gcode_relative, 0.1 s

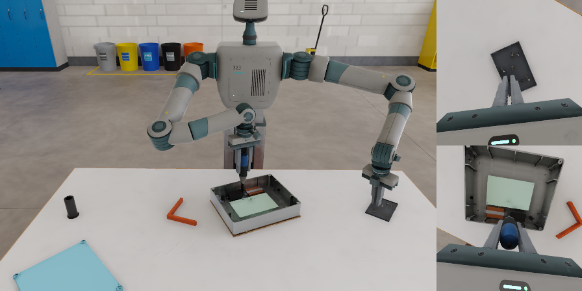R 389 -30 155, 0 0 -100, 40 -92 0, 37. L 462 538 40, -12 16 -98, 80 60 0, 8. Base. Camera 1604 -110 896, -89 -2 -46, -2 100 -1

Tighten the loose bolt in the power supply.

T1 G91 G1 X0.9 Y0.1 Z1.9 A0.0 B0.0 C0.0 S0.0
T2 G91 G1 X0.0 Y0.0 Z0.0 A0.0 B0.0 C0.0 S9.0
